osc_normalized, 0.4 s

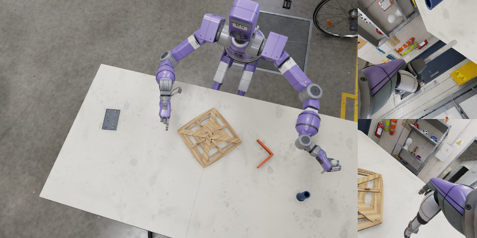R 641 -221 162, 24 9 -97, 91 33 25, 69, tips 15 -12 123, 15 101 125, 6 44 74, -10 40 66. L 539 724 261, -32 95 0, -95 -32 0, 0, tips 35 -62 104, 20 -36 69, 5 -35 69, -9 -32 64. Base. Camera 1186 159 1689, -35 -20 -92, -42 91 -3

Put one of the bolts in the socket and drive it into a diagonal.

[0.000, 0.000, 0.000, 0.000, 0.000, 0.000, -0.44, 0.000, 0.000, 0.000, 0.000, 0.000, 0.000, 0.000, 0.000, 0.000, 0.000, 0.000, 0.000, 0.000, 0.000, 0.000, 0.000, 0.000, 0.000, 1.00, 0.000, 0.000, 0.000, 0.000, 0.000, 0.000, 0.000, 0.000, 0.000, 0.000, 0.000, 0.000, 0.058, -0.108, 0.051]
